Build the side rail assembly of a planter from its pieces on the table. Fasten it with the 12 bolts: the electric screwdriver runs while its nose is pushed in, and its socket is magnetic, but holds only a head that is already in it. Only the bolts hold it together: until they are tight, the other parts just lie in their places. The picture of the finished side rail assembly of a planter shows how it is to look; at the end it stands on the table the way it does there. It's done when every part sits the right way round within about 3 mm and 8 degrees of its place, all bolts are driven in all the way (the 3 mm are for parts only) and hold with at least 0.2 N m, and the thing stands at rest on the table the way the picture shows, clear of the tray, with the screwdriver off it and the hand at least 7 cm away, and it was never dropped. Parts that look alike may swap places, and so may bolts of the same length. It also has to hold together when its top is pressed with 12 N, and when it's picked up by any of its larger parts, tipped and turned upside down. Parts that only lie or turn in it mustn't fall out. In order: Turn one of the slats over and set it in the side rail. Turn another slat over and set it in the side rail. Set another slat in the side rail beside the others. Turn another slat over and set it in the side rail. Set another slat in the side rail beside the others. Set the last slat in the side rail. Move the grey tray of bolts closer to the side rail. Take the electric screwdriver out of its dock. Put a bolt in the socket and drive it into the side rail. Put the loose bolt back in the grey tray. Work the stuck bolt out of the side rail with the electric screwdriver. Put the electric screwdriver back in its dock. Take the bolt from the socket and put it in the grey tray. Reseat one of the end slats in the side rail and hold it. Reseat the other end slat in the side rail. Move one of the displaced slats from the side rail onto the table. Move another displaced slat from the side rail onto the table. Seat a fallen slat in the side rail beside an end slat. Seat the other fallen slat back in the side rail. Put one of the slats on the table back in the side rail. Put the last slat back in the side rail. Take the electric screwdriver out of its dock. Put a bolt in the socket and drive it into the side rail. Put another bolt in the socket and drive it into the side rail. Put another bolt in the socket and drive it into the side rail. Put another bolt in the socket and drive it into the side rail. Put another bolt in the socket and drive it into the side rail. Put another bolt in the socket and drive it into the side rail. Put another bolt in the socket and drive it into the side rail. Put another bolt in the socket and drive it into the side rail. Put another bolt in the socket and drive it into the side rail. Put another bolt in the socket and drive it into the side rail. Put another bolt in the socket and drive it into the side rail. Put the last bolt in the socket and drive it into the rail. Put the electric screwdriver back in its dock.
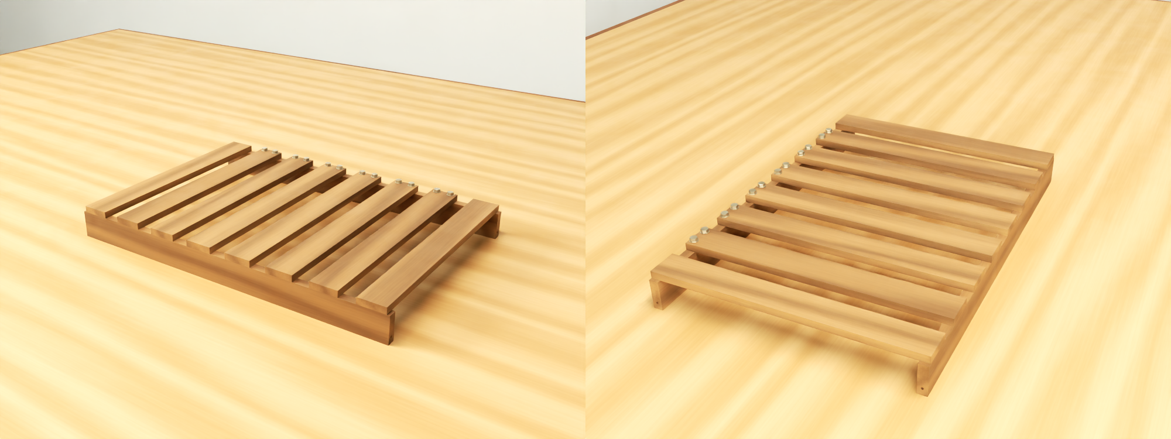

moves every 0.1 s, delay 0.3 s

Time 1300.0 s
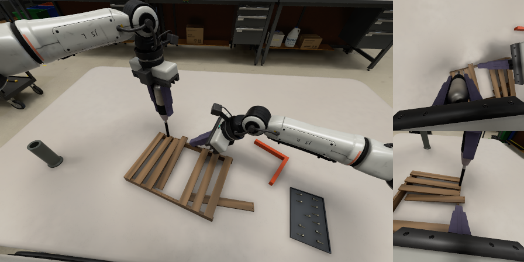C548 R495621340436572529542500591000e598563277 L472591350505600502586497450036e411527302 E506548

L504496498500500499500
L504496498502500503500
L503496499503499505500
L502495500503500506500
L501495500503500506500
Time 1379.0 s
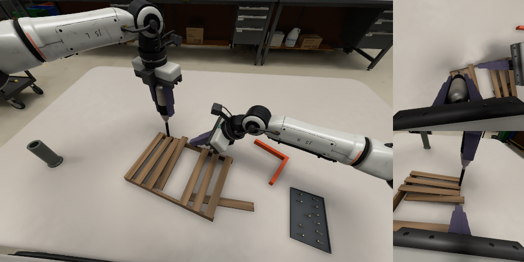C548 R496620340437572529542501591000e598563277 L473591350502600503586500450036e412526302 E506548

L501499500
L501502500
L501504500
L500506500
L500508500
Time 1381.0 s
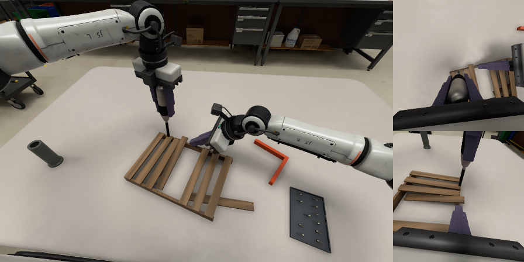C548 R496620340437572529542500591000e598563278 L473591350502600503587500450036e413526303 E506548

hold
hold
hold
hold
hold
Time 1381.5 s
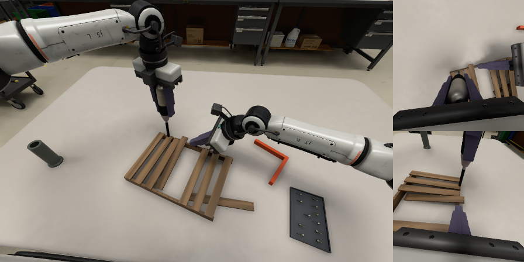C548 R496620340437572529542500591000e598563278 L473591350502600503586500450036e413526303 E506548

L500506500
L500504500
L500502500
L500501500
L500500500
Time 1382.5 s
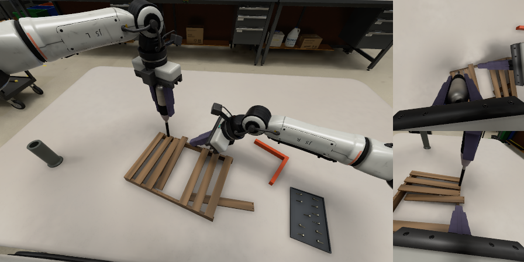C548 R496620340437572529542500591000e598563277 L473591350502600503586500450036e413526303 E506548

hold
hold
hold
hold
hold
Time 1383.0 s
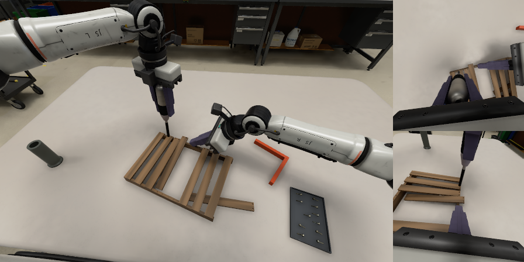C548 R496620340437572529542500591000e598563277 L473591350502600503586500450036e413526302 E506548

hold
hold
hold
hold
hold
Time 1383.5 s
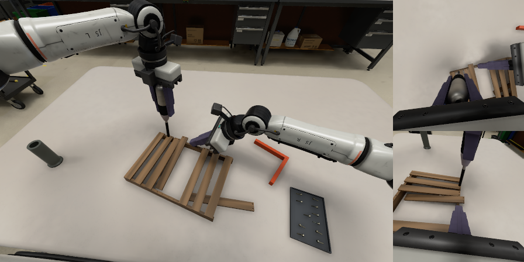C548 R496620340437572529542500591000e598563277 L473591350502600503586500450036e413526302 E506548

hold
hold
hold
L500500500
L500503500
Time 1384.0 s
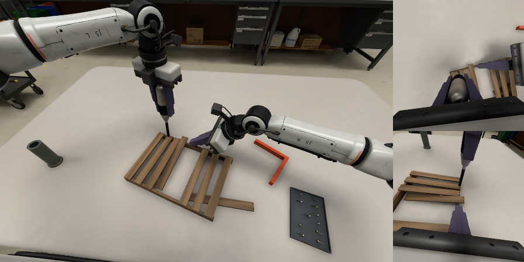C548 R496620340437572529542500591000e598563277 L473591350502600503586500450036e413526302 E506548

L500505500
L500507501
L500509501
L499509500
hold
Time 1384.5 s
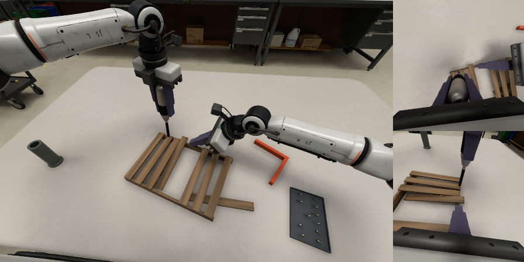C548 R496620340437572529542500591000e598563278 L473591350502600503586500450036e413526303 E506548

hold
hold
hold
hold
hold
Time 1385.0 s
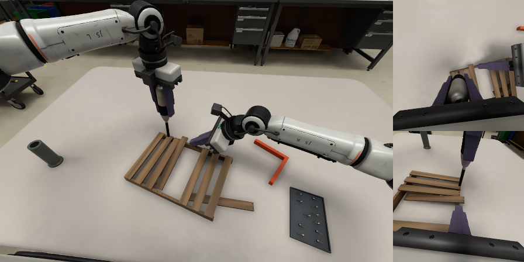C548 R496620340437572529542500591000e598563278 L473591350502600503587500450036e413526303 E506548

hold
hold
hold
hold
hold
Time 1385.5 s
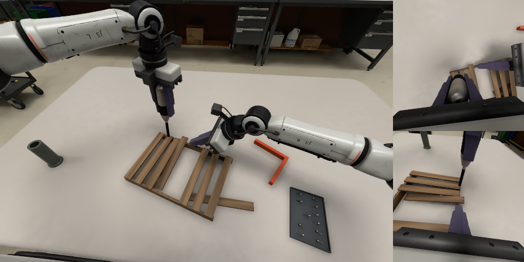C548 R496620340437572529542500591000e598563278 L473591350502600503587500451036e413526303 E506548

hold
hold
hold
hold
hold
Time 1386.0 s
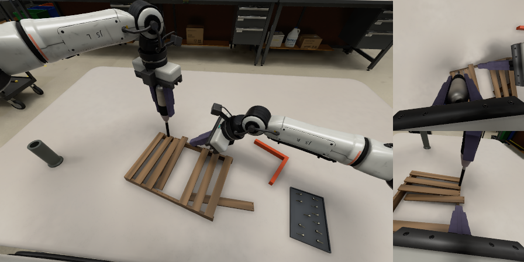C548 R496620340437572529542500591000e598563278 L473591350502600503586500450036e413526303 E506548

hold
hold
hold
L500506500
L500503500
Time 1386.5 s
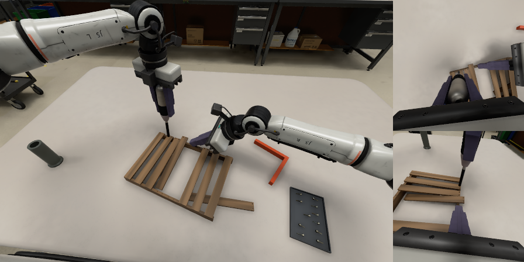C548 R496620340437572529542500591000e598563278 L473591350502600503586500450036e413526303 E506548

L500502500
L500501500
L500500500
L500498500
hold
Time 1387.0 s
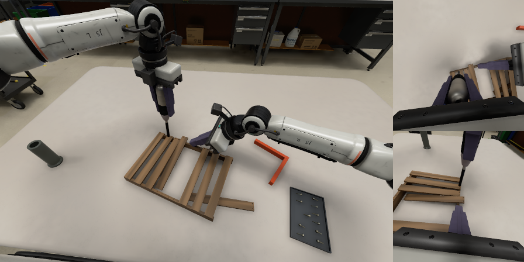C548 R496620340437572529542500591000e598563277 L473591350502600503586500450036e413526303 E506548

L500497500
hold
hold
hold
hold
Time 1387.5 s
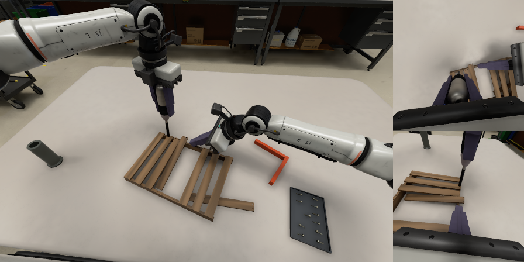C548 R496620340437572529542500591000e598563277 L473591350502600503586500450036e413526302 E506548

hold
hold
hold
hold
hold
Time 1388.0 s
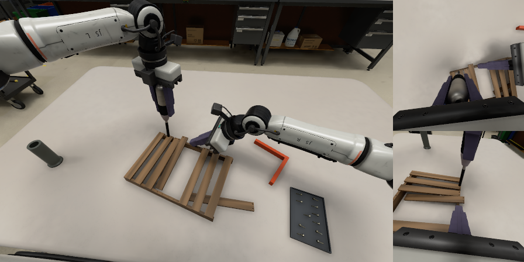C548 R496620340437572529542500591000e598563277 L473591350502600503586500450036e413526302 E506548

hold
hold
hold
hold
hold
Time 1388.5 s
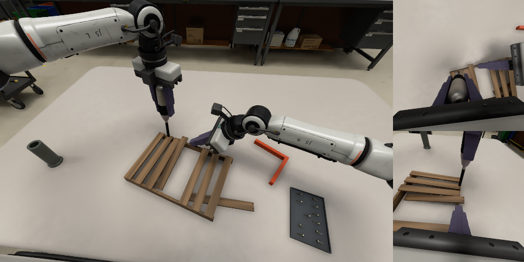C548 R496620340437572529542500591000e598563277 L473591350502600503586500450036e413526302 E506548

L500498500
L500501500
L500504500
L500506500
L500508500
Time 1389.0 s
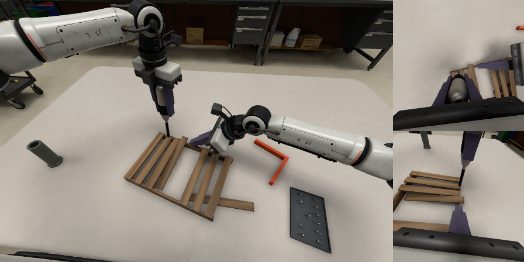C548 R496620340437572529542500591000e598563277 L473591350502600503586500450036e413526302 E506548

hold
L500508500
hold
L500508500
hold
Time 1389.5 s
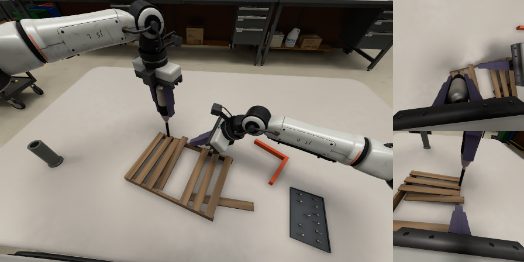C548 R496620340437572529542500591000e598563278 L473591350502600503586500450036e413526303 E506548

hold
hold
hold
hold
hold
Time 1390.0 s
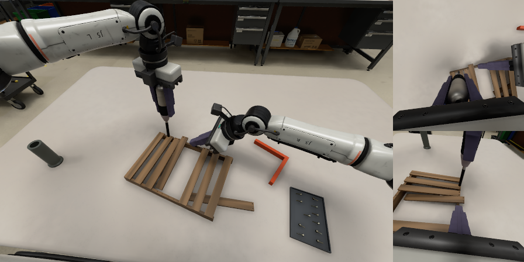C548 R496620340437572529542500591000e598563278 L473591350502600503587500450036e413526303 E506548

hold
hold
hold
hold
hold
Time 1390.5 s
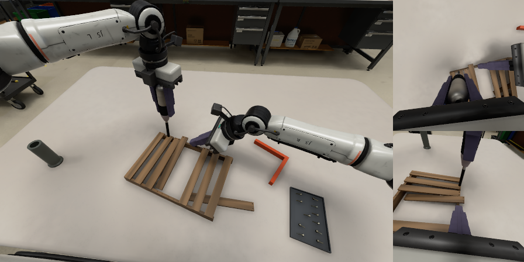C548 R496620340437572529542500591000e598563278 L473591350502600503587500450036e413526303 E506548

hold
hold
hold
hold
hold
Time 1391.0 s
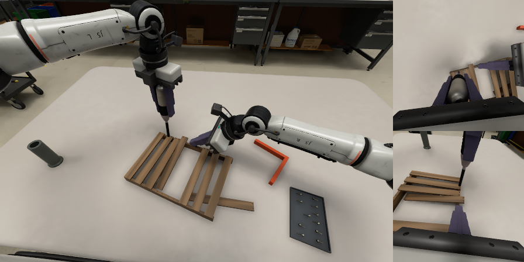C548 R496620340437572529542500591000e598563278 L473591350502600503587500450036e413526303 E506548

L500507500
L500505500
L500503500
L500502500
L501500500
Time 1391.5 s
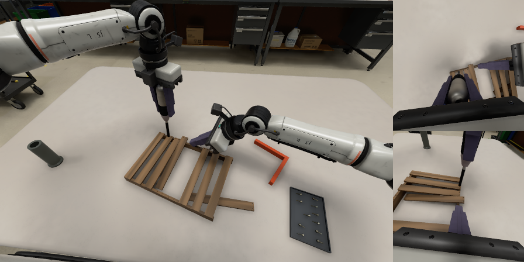C548 R496620340437572529542500591000e598563278 L473591350502600503586500450036e413526303 E506548

L501499499e499496499
L500498499
L500497500
hold
hold
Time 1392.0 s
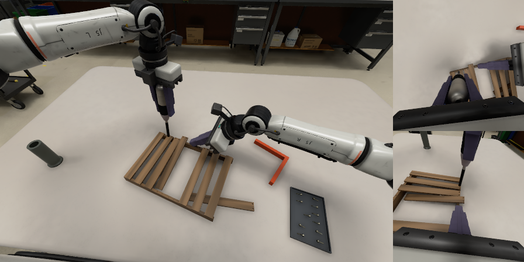C548 R496620340437572529542500591000e598563277 L473591350502600503586500450036e413525302 E506548

hold
hold
hold
hold
hold
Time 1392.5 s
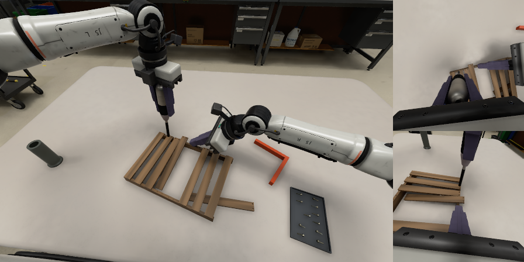C548 R496620340437572529542500591000e598563277 L473591350502600503586500450036e413525302 E506548

hold
hold
hold
hold
hold
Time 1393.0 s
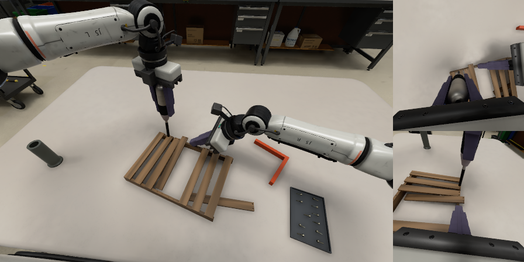C548 R496620340437572529542500591000e598563277 L473591350502600503586500450036e413525302 E506548

hold
hold
hold
hold
hold
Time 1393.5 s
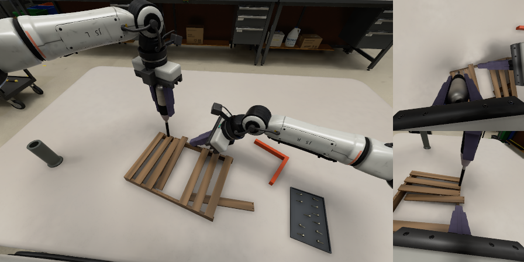C548 R496620340437572529542500591000e598563277 L473591350502600503586500450036e413525302 E506548

hold
hold
hold
hold
hold
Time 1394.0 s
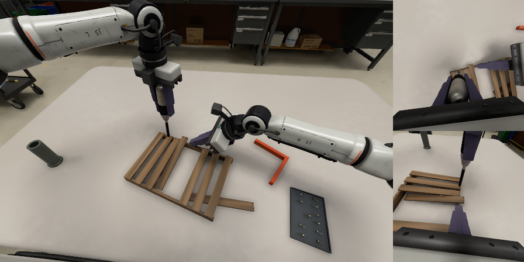C548 R496620340437572529542500591000e598563277 L473591350502600503586500450036e413525302 E506548

hold
hold
hold
hold
hold
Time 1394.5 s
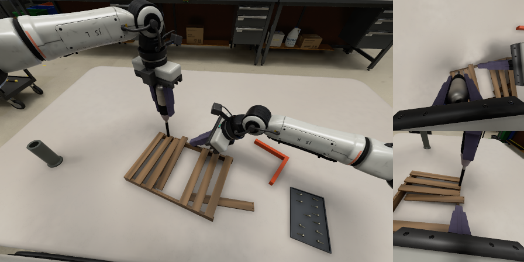C548 R496620340437572529542500591000e598563277 L473591350502600503586500450036e413525302 E506548

hold
hold
hold
hold
hold
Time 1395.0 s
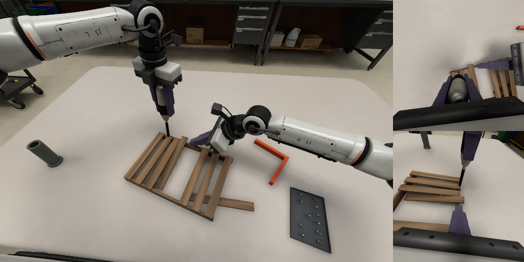C548 R496620340437572529542500591000e598563277 L473591350502600503586500450036e413525302 E506548

hold
hold
hold
hold
hold
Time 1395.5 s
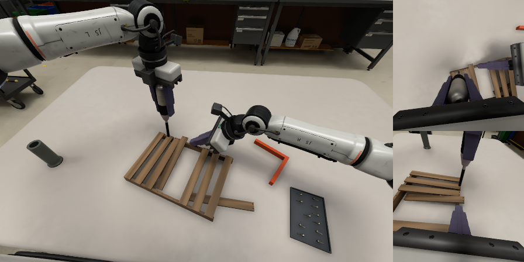C548 R496620340437572529542500591000e598563277 L473591350502600503586500450036e413525302 E506548

hold
hold
hold
hold
hold
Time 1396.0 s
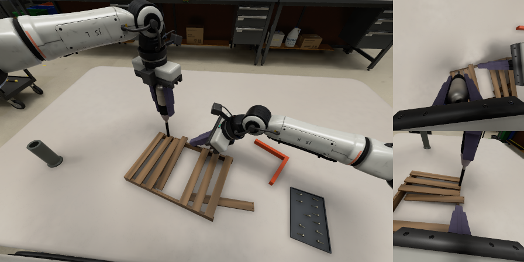C548 R496620340437572529542500591000e598563277 L473591350502600503586500450036e413525302 E506548

hold
hold
hold
hold
hold
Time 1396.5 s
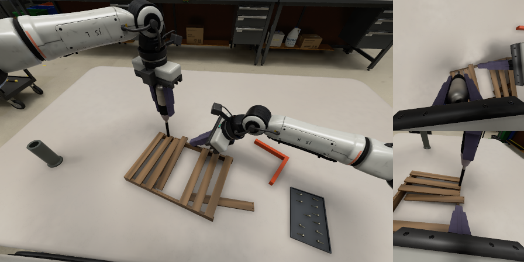C548 R496620340437572529542500591000e598563277 L473591350502600503586500450036e413525302 E506548

hold
hold
hold
hold
hold
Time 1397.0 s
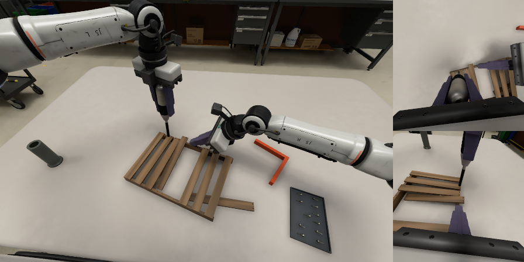C548 R496620340437572529542500591000e598563277 L473591350502600503586500450036e413525302 E506548

hold
hold
hold
hold
hold
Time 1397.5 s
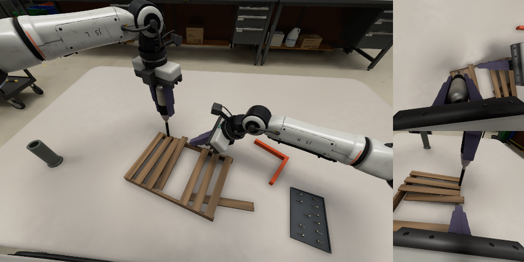C548 R496620340437572529542500591000e598563277 L473591350502600503586500450036e413525302 E506548

hold
hold
hold
hold
hold
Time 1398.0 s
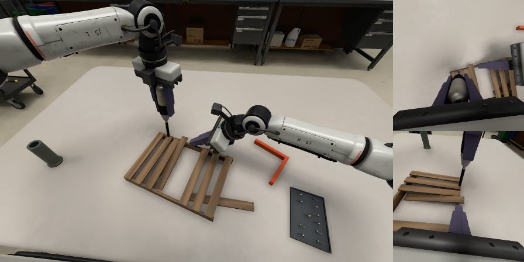C548 R496620340437572529542500591000e598563277 L473591350502600503586500450036e413525302 E506548

hold
hold
hold
hold
hold
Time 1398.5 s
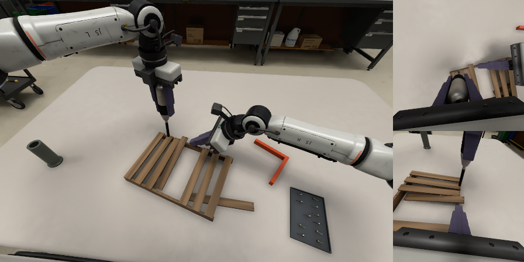C548 R496620340437572529542500591000e598563277 L473591350502600503586500450036e413525302 E506548

hold
hold
hold
hold
hold
